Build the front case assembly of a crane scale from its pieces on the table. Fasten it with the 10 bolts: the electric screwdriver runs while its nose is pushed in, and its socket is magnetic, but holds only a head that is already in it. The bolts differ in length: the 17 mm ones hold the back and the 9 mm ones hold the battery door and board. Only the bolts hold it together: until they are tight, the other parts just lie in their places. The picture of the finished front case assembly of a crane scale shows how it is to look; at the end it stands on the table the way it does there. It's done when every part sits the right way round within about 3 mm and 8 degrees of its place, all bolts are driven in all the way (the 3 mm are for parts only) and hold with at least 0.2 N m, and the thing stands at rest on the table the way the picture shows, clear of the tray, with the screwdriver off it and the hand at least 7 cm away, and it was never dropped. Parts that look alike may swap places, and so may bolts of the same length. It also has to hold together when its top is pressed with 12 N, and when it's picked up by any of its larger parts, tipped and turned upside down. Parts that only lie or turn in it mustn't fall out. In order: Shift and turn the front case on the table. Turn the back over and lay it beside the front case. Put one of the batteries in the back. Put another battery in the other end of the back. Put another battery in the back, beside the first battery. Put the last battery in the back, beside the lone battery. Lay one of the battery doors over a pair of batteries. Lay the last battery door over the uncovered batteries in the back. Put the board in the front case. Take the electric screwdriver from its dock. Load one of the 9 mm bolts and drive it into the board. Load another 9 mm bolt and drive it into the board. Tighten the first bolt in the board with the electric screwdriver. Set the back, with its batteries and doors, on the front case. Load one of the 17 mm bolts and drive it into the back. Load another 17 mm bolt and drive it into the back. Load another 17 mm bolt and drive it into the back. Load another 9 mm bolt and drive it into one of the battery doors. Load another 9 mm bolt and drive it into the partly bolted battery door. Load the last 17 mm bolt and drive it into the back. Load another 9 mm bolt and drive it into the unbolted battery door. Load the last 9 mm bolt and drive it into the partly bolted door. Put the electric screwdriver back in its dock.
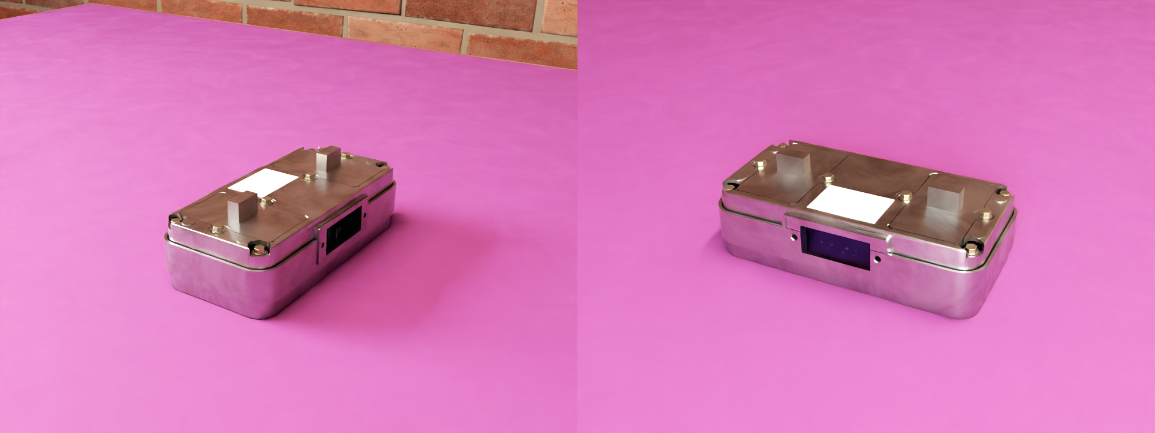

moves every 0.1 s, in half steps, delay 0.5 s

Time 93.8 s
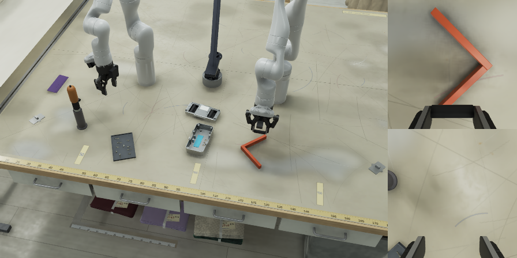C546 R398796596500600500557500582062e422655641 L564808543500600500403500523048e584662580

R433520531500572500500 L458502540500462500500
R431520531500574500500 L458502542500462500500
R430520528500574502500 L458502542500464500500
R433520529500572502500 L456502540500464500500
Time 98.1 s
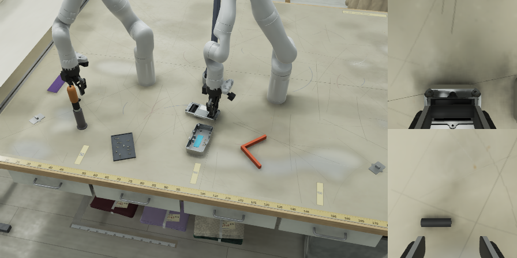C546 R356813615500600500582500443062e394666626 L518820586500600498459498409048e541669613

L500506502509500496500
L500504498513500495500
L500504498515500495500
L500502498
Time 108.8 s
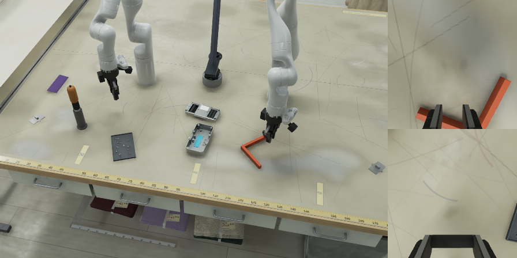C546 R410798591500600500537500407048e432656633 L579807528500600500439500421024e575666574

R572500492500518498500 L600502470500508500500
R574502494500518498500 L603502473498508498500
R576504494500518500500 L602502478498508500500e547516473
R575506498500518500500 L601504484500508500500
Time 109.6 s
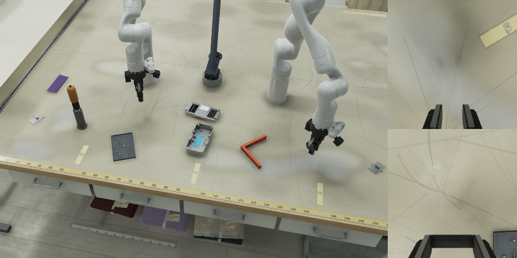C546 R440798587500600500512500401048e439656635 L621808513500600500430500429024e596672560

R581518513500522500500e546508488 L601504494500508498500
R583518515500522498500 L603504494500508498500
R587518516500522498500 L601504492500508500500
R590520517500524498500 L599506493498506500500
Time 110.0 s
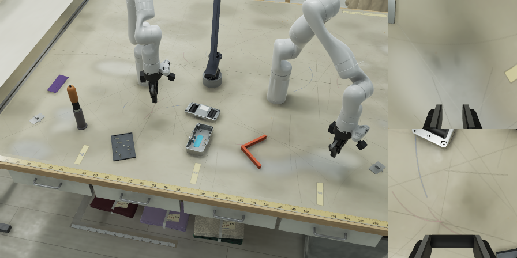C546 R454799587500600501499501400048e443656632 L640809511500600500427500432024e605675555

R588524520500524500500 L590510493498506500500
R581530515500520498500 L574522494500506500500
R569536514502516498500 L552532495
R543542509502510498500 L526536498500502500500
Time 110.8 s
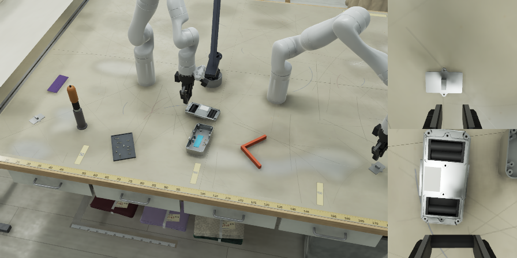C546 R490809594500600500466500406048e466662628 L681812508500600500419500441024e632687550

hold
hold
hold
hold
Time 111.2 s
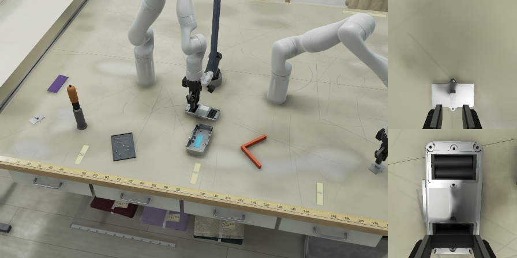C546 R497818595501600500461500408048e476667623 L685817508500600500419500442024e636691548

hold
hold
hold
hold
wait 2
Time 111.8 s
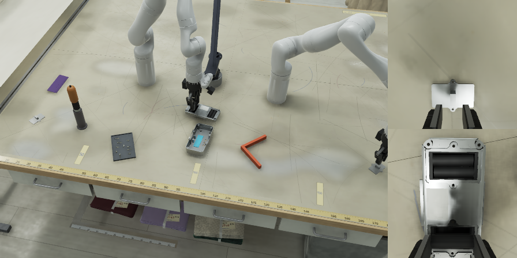C546 R496819595501600500461500408048e476668621 L685817508500600500419500442024e635691548

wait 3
R500500500500500502500
R500502500495500503500
R502506500489500505500
R502508500485500507500
R502506500485500507500
R502506502
R503508503
R500508502507500496500
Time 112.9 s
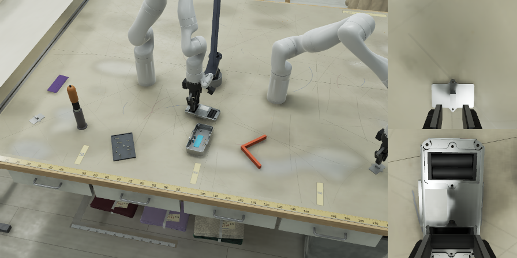C546 R496820595499600498461498408048e477668623 L685817508500600500419500442024e635691548

R500508502513500495500
R502506500515500493500
R502506500513500493500
hold
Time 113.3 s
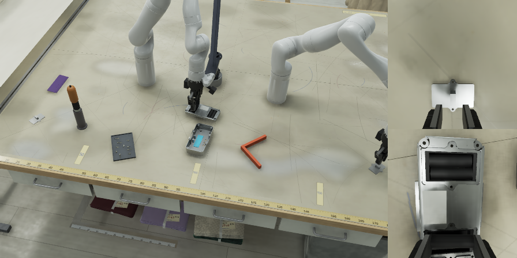C546 R497821595496599490461489408048e484669630 L685818508500600500419500442024e635691548

hold
hold
hold
hold
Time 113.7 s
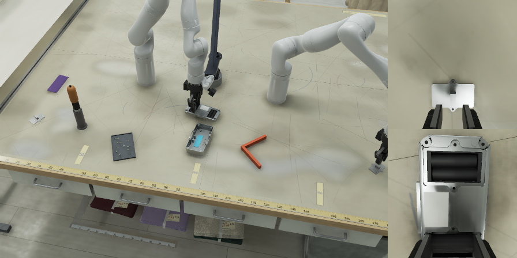C546 R497823595499600498461498408048e481670623 L685817508500600500419500442024e635691548

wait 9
R500500498500500500514
R500500498500500500506
hold
hold
hold
hold
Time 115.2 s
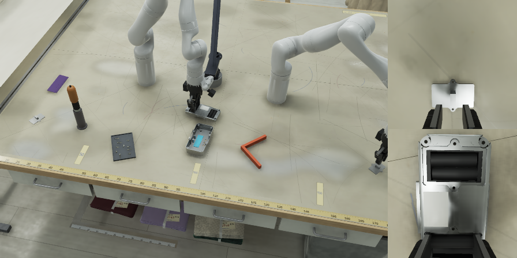C546 R497823595500600500461500408048e479670619 L685818508500600500419500442024e635691548

hold
hold
hold
hold
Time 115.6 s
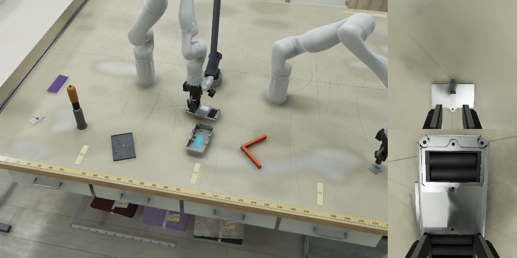C546 R497823595500600500461500408054e479670619 L685818508500600500419500442024e635691548

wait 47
L500508500
L500516498
L500528500
L500532498
L500530500
L500524498
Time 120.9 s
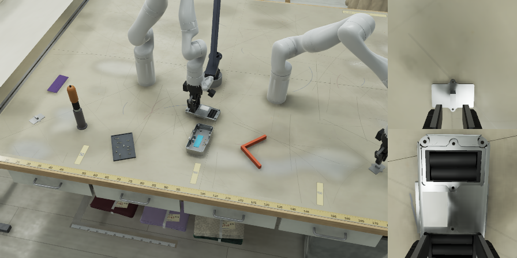C546 R497823595500600500461500408054e479670619 L685818508500600500419500442024e635691548

L502514500
hold
hold
L500500500500500498476
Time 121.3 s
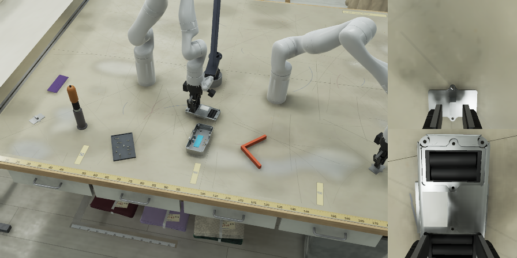C546 R497823595500600500461500408054e479670619 L685823508500600500419500442024e637694546

hold
L500500500500500500500
hold
hold
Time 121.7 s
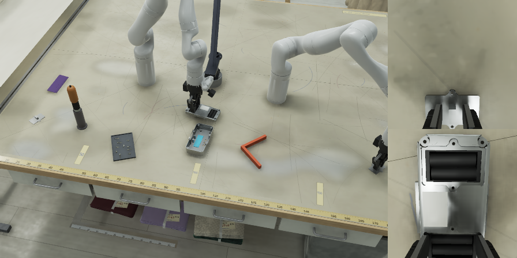C546 R497823595500600500461500408054e479670619 L685826508500600500419500442024e638696545

hold
hold
hold
hold
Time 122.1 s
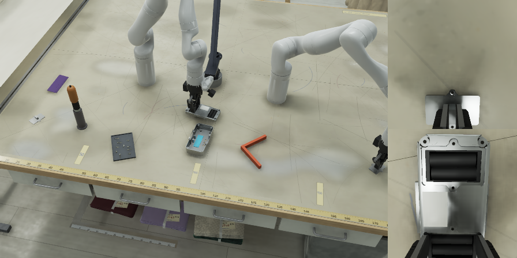C546 R497823595500600500461500408054e479670619 L685826508500600500419500442007e637695545

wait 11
L500498500
R500490500 L500490500
R500478500 L500478500
R499458494500498500500 L492458500500504500500
R493444485500494500500 L478444501500508500500
R477450462500486500500 L449450503500518500500
R460470439500476502470 L420468507500530500500
R449486425500470502500 L399488508502538500500
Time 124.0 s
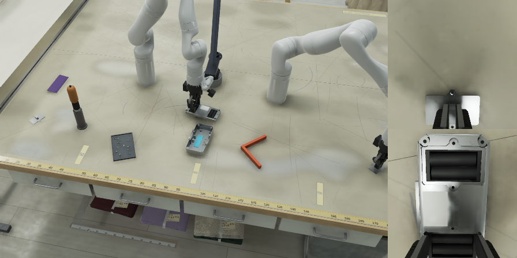C546 R497823595500600500461500408054e479670619 L685825508500600500419500442007e637695545

R448492421500468500500 L395490507500540500500
R444496422500468500500 L393494509500540500500
R442494423500468500500 L395492509500540500500
R442494423500468500500 L395490507500538500500
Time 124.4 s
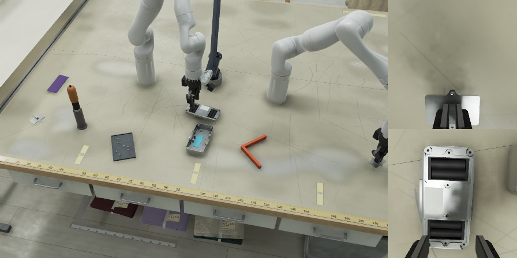C546 R495813591501600500466500406054e471665624 L680815508500600499415500447007e632688550

R443494418500468500500 L397490508502538502500
R441496419500466500500e456516450 L395492509502538502500
R438496423500466500500 L393494509500540500500
R434496431498464500500 L392494513500540500500
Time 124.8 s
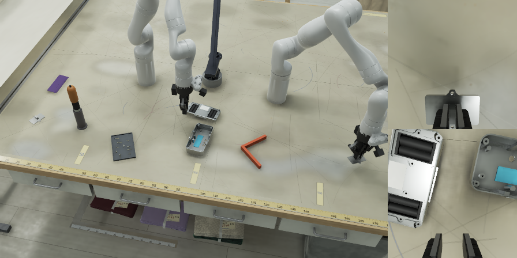C546 R484810575501600500489500401024e463665615 L658813510500600499403500474007e621679554

R429496438498464500500 L397492516500542500500
R424496443500464500500 L400490520500542500500
R420496444500464500500 L397490525500540502500
R416496451500464500500 L398492530500540502500
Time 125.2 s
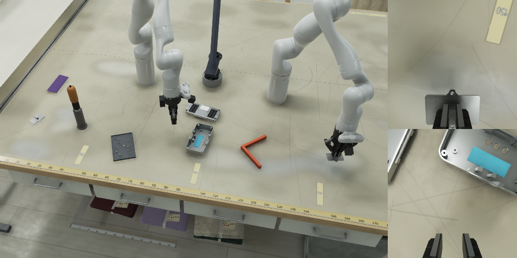C546 R472809558501600500514500401024e455668604 L636811511500600500400500503007e612674558

R411496456500464500500 L399492536500542500500
R406498465498466500500 L401494544500542500500
R406500471498466500500 L404494546498540500500
R404502480500466500500 L408496549500540500500
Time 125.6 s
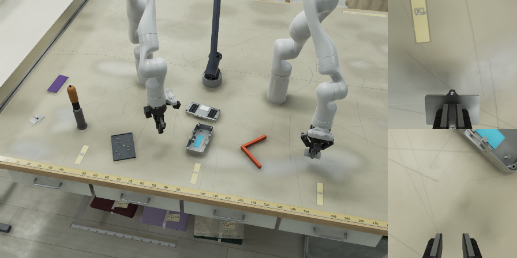C546 R455808542500600500543500410024e442672595 L610809514500600500407500537007e601668565

R402500484500464500500 L407498551500540500500
R400502491500464500500e428512499 L408498557500540502500
R398502494500466500500 L410496557500540502500
R395500496500466500500 L415496560500540500500
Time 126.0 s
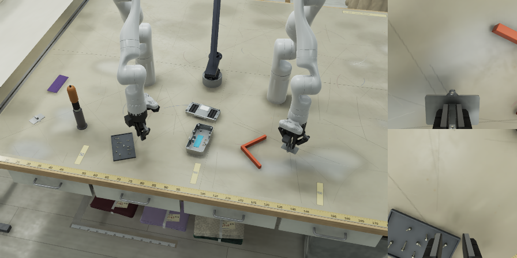C546 R438807534500600500563500422024e432674591 L591808521500600500420500560007e595666569

R398500502500466500500 L420496563500540500500
R401500505498466500500 L422498566500542500500
R402500509498464500500 L422500566500542500500
R403502517500464500500 L424502574500540500500
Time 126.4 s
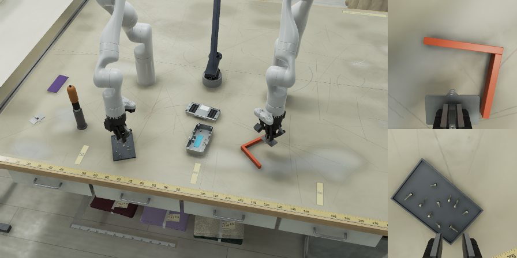C546 R417807531500600500581500442024e418676590 L571808532500600499442500581007e588663575

R402502521500464500500 L426502575500540502500
R406498529500464500500 L430502581500540502500
R406500539500464500500 L432500582500540500500
R409502544500464500500 L432500584500540500500
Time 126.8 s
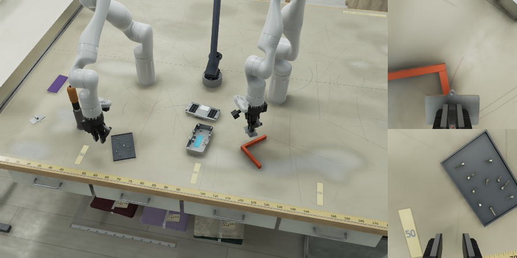C546 R395807530500600500593500464024e404679592 L553807545500600499469501595007e582662580

R410504548500464500500 L432502584500540500500
R416506555500464500500 L437508579500538500500e453508518
R418504563500464500500 L442514572500534502500
R423504568500464500500e447508559 L458528550500526502500
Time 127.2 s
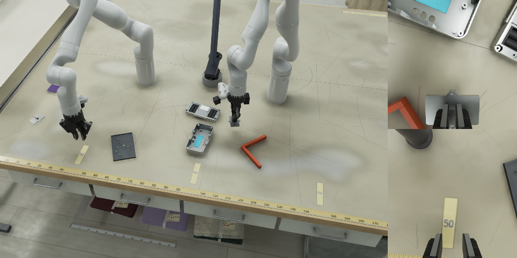C546 R374807535500600500600500491024e391682596 L537807561499600499499501600007e575662584

R427506569500464500500 L475542528502516502500
R428506573500466500500 L490542510
R426502572500466500500 L497534505
R422502572500466500500 L500520500
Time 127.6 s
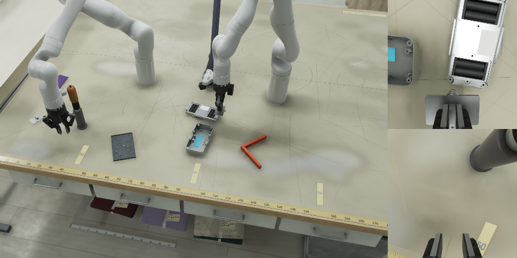C546 R355808545500600500598500519024e379683605 L523808578500600499528501596007e566663588

R421504570500466500500 L502508500
R424506572500466500500
R427506569500466500500
R439518558500472500500
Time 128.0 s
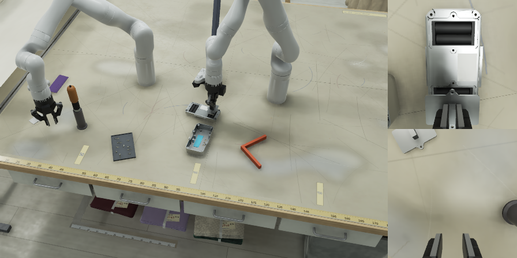C546 R336809562500600500588500547024e367685620 L516816586499600500540500591007e554668587

R452530543500478500500
R473536524 L500500500500500498500
R488530511500496500500
R498518500 L500500500
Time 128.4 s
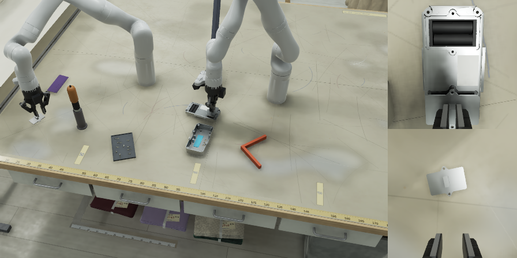C546 R322810575500600500575501566024e361688629 L516818586499600500540500591007e553668586

hold
hold
hold
R500500500
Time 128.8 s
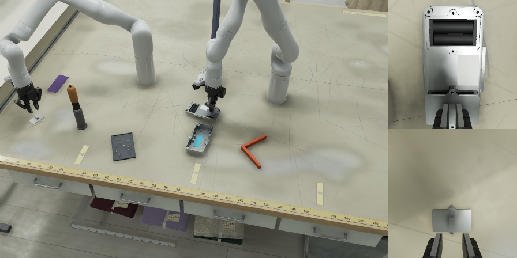C546 R311816585500600500564500577024e353695636 L516818586499600500540500591007e553668587

R500500500
hold
hold
hold
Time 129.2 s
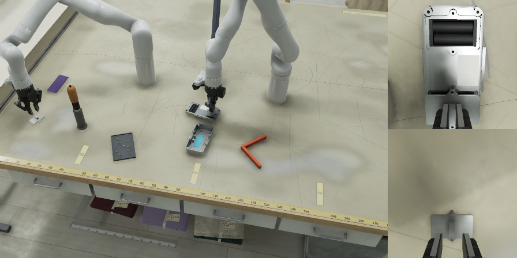C546 R311818585500600500563500577024e353695636 L516818586500600500540500591007e553668586

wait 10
L500500500501500504500
L500502500502500508500
L500504500504500509500
L498504500505500511500
L500506502507500513500
L500506502505500513500
L502506500504500509500
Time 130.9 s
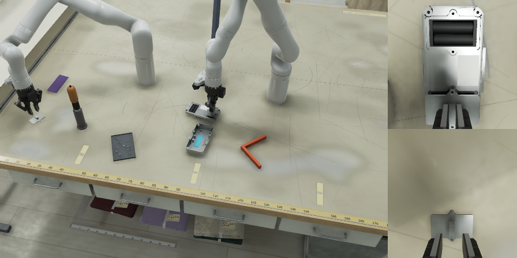C546 R311818585500600500563500577024e353695636 L516818586498600500540501592007e554668586

L502506500
L503506497
L503504497500500498500
L504502499496500493500
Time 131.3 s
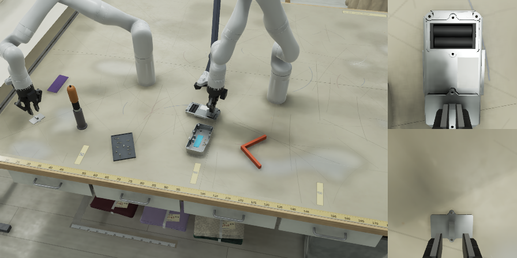C546 R311818585500600500563500577024e353695636 L516819586491600503540501592007e556668583

L500502500494500489500
L500504500493500487500
L500504500495500487500
L500504500495500489500
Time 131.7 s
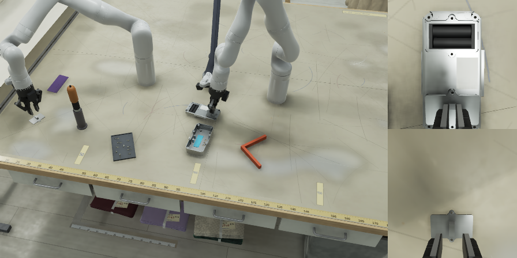C546 R311818585500600500563500577024e353695636 L517821586487599505540501592007e558669580

L500504500496500493500
L500502500497500497500
hold
hold
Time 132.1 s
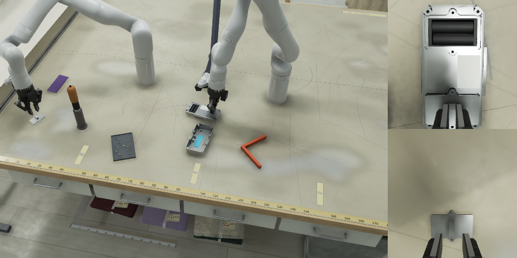C546 R311818585500600500563500577024e353695636 L517821586493600502540501591007e553669584

hold
hold
hold
hold
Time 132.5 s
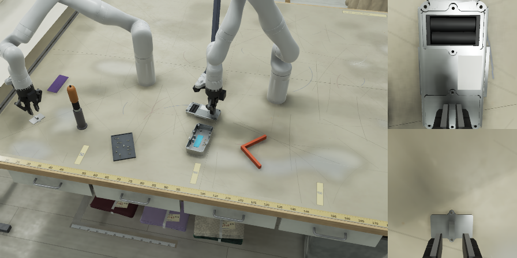C546 R311818585500600500563500577024e353695636 L517822586499600499540501591007e549670587

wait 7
L500500500500500500515
L500500500500500500513
hold
hold
hold
hold
hold
hold
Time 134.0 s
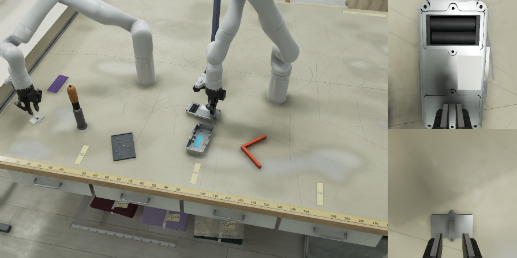C546 R311818585500600500563500577024e353695636 L517822586499600499540501591009e550670587

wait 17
R500504500
R502512500
R504522499
R503530497
R500532498
R500528500
R500518500
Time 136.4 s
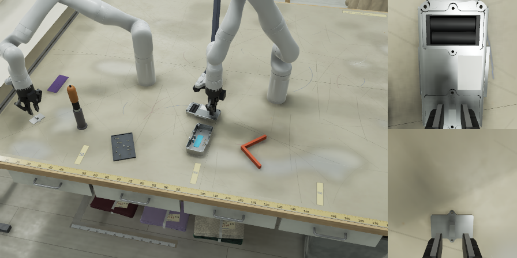C546 R311818585500600500563500577024e353695636 L517822586499600499540501591020e549670587

R502508500
hold
hold
R500498500500500500476
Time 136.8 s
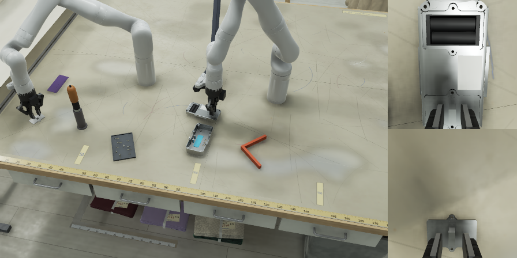C546 R311824584500600500563500577024e351698634 L517822586499600499540501591020e549670587

R500500500
hold
hold
hold
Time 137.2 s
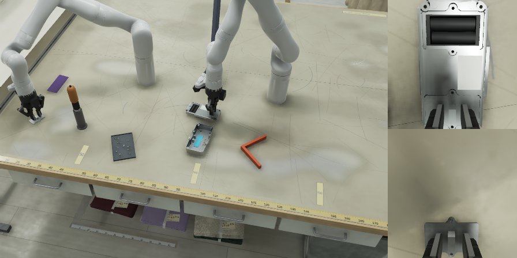C546 R311826584500600500563500578024e350699634 L517822586499600499540501591020e549670587

hold
hold
hold
hold
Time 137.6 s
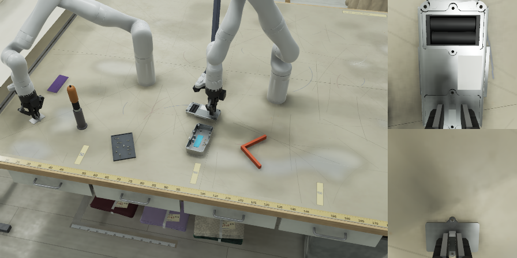C546 R311826584500600500563500578007e350699634 L517822586499600499540501591020e549670587

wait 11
R500500500
R500492500 L500492500
R500480500 L500480500
R503460493500502500500 L499460494
R509444486500506500500 L499442488
R532448466500516500500 L504442462
R556466449500526500500 L516456431
R576486436502532500500 L522466411
R575488432502534500500 L522470405502500498500
